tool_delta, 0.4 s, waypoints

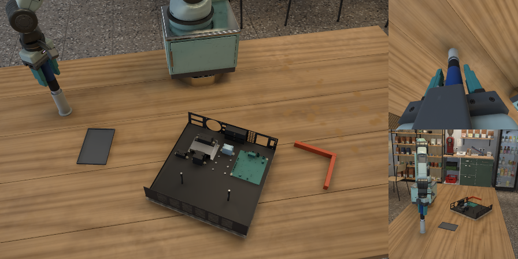R -492 720 843, -2 100 2, 43 -1 90, 51. Camera 892, -2 76 64, 100 2 0

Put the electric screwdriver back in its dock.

R500501497500501500508
